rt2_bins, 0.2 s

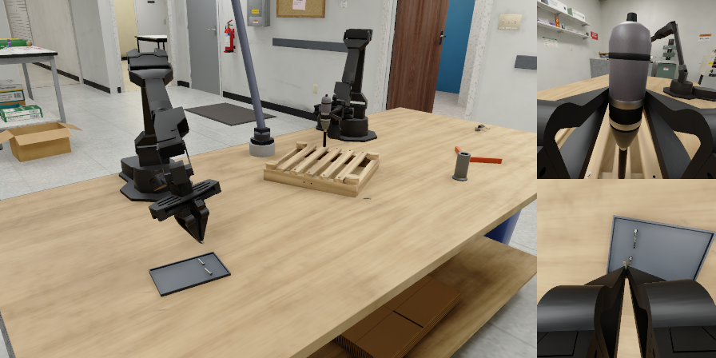R 512 -585 68, 16 14 -98, 5 -99 -13, 2. L 205 127 174, 40 -91 7, -92 -40 -1, 35. Camera 1199 -961 512, -71 59 -37, 64 77 0

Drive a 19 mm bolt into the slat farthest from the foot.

0 134 164 136 143 113 150 255 128 128 128 128 128 128 159
